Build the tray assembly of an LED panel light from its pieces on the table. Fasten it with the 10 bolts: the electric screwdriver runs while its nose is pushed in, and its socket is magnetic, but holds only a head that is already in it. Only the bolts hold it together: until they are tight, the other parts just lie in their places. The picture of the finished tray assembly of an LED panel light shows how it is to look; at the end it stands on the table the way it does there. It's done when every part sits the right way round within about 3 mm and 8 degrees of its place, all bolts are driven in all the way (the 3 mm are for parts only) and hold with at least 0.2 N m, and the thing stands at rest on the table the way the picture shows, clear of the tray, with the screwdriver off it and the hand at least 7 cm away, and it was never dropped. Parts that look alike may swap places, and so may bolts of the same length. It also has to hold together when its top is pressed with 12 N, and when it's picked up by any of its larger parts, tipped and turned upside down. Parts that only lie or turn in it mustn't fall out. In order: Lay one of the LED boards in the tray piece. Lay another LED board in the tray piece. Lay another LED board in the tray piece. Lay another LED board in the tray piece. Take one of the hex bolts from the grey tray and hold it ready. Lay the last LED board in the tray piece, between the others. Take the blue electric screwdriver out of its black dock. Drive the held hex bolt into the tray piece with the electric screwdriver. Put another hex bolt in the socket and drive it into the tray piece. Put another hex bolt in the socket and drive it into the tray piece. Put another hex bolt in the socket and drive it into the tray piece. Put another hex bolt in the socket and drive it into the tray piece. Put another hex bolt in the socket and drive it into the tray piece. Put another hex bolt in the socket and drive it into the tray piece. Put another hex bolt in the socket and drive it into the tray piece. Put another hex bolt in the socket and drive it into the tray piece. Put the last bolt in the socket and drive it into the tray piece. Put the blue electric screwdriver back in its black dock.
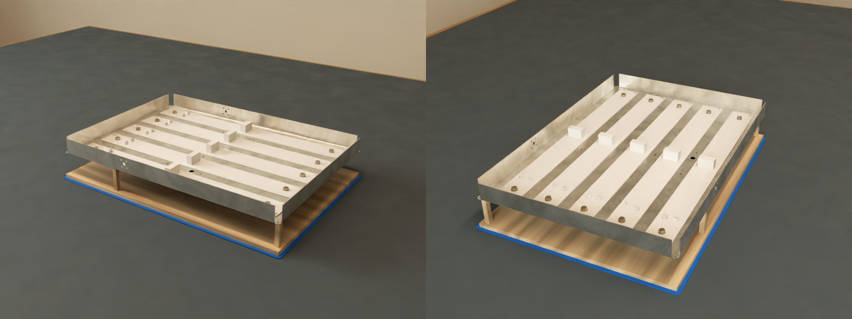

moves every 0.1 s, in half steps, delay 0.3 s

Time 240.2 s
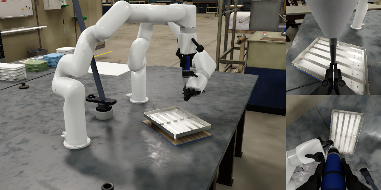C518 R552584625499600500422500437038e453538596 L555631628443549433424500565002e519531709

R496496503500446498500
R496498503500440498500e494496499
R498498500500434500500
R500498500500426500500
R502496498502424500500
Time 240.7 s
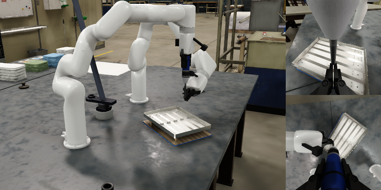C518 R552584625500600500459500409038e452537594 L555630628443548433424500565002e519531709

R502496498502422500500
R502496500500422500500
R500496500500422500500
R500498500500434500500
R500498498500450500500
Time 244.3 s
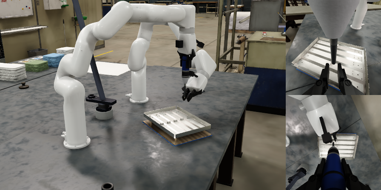C518 R552584625500600500549500413038e452536591 L555631628443548433424500565020e519531709

hold
R500496500 L502498502
R498488502500504500500 L508498511500498500500
R491484506500512500500 L521498522502494498500
R472498512500528498500 L535502540504488497500
R451522518500544498500 L545504552505482495500
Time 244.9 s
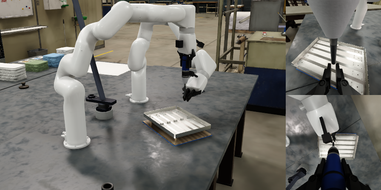C518 R552584625500600500549500413038e452536592 L555631629443548433424500565011e519531709

R434540526500556500500 L551508569511470494500
R428546529500560502500 L549508578516458491503
R425546532500564500500 L540510584524448487500
R425550532500564500500 L527514582526444488500
R430552529500560500500 L516514578529444492496
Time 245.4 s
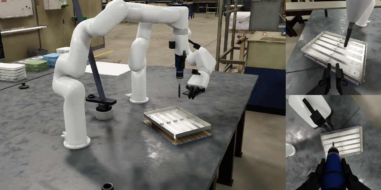C518 R541589629501600500516500401038e441530588 L565632642458555428414500551011e512528713

R443554522500548502500 L516514576531444494500
R463552510500528502500 L513514575532442496500
R484548501500512500500 L511518575531442500504
R499536496 L512518577531442504500e437504492
R504526497 L514516579530442506500
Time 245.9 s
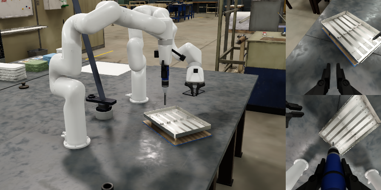C518 R524603636500600500466500406038e433527582 L572635663498574433400501503010e489524717

R504512499 L511514575528442508500
L512514577527440511500
R500498498 L511510575525440511500
L510514580521440514500
L509514576520442516500
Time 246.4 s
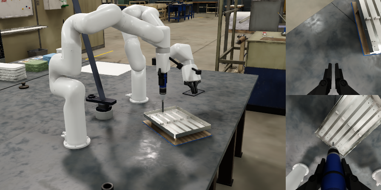C518 R524611636501600500464500407038e433527583 L574639683522589459412500453007e477526715

L511516575516438517500
L511516571514438518500
L511516573512438518500
L511514575510438518500
L511514575506440517500e545498493
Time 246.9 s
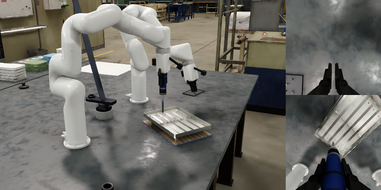C518 R524611636501600500464500407038e433527583 L577643703523597487449501414007e479526708

L509514574503438516500
L507516574503436516500
L509514572501438516500
L511512571499438515500
L511514575497436515500
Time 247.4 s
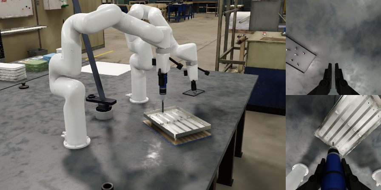C518 R524610636501600500464500407038e433527583 L580647722509600502502502400007e492525709

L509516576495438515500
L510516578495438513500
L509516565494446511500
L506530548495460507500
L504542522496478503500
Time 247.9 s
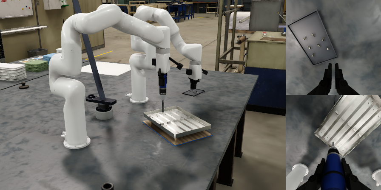C518 R524610636501600500464500407038e433527583 L582650741494600500555503416007e504526726

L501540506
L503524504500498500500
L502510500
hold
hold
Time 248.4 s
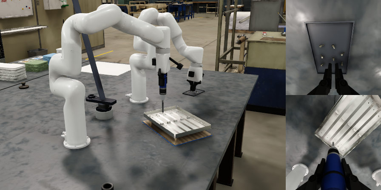C518 R524610636501600500464500407038e433527583 L584658750490599495574504433007e511530737

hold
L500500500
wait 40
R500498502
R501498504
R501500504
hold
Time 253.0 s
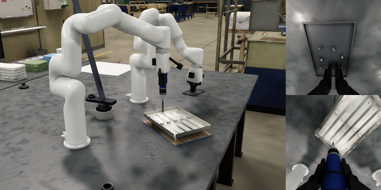C518 R524610636501600500464500407038e433527583 L584659750490599495574504433007e511530737

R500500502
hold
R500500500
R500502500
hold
